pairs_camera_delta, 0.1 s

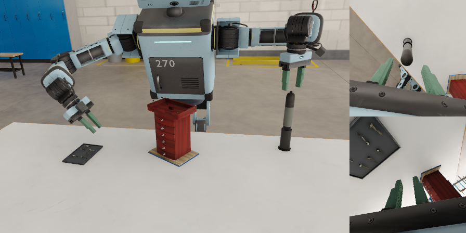R -318 45 1147, 66 73 15, 52 -60 61, 23. L 430 -114 1043, 4 92 38, -88 21 -43, 62. Base. Camera 575, -4 -92 -38

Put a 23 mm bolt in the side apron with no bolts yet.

R: position x=-27 y=+24 z=+9 rotation rx=-11.9 ry=-6.1 rz=-2.3 grip=+3 | L: position x=+0 y=+0 z=+0 | base forward=+0 left=+0 turn_left=+0.0
